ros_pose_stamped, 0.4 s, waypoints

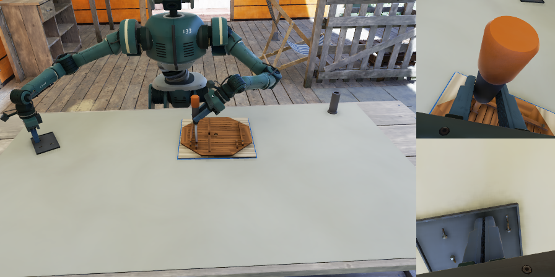R 396 -624 15, 0 0 -100, -83 -56 0, 2. L 478 88 150, 14 -79 -60, -98 -17 0, 29. Base. Camera 1610 95 793, -83 3 -55, 5 100 -1
right_pose: {position: {x: 0.3962, y: -0.6237, z: 0.0154}, orientation: {x: 0.883, y: -0.469, z: 0.001, w: 0.002}}
right_gripper: {position: 0.0017}
left_pose: {position: {x: 0.4782, y: 0.0880, z: 0.1498}, orientation: {x: 0.686, y: -0.574, z: 0.342, w: 0.289}}
left_gripper: {position: 0.0290}
base: {forward: 0.0000, left: 0.0000, turn_left: 0.000}

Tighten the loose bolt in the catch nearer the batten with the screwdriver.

right_pose: {position: {x: 0.3966, y: -0.6237, z: 0.0150}, orientation: {x: 0.883, y: -0.469, z: 0.001, w: 0.002}}
right_gripper: {position: 0.0000}
left_pose: {position: {x: 0.4785, y: 0.0877, z: 0.1442}, orientation: {x: 0.686, y: -0.578, z: 0.336, w: 0.288}}
left_gripper: {position: 0.0001}
base: {forward: 0.0000, left: -0.0004, turn_left: 0.000}
